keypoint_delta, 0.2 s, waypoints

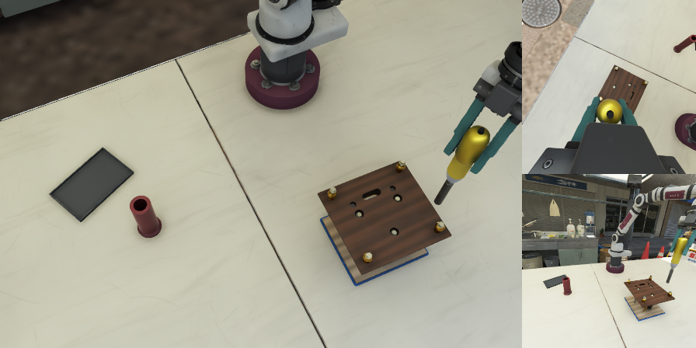R 297 684 418, -27 92 -29, -72 0 69, 34. Camera 1005, 0 87 49, 100 0 0

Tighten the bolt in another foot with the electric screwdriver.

R482489546475500526524500479
